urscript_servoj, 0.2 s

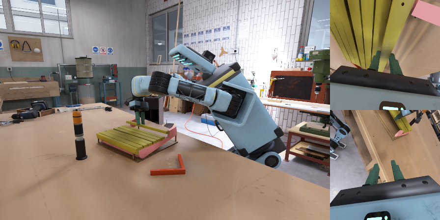R joints 121 76 -70 99 -45 76 -109, 505 -319 948, 12 78 -61, 69 37 62, 34. L joints 144 16 -108 83 -74 104 31, 539 140 850, -15 39 -91, -54 -80 -26, 26. Torso joints 257. Base. Camera 302 1145 1153, 10 -97 -22, -100 -10 0
servoj([2.1130, 1.3348, -1.2209, 1.7350, -0.7795, 1.3277, -1.8994]) # right
rq_move(175) # right
servoj([2.5143, 0.2753, -1.8908, 1.4413, -1.2847, 1.8190, 0.5397]) # left
rq_move(195) # left
set_torso([0.257])
set_base([0.000, 0.000, 0.0000])

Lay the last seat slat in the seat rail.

servoj([2.5120, 0.2735, -1.8944, 1.4492, -1.2931, 1.8141, 0.5424]) # left
rq_move(254) # left
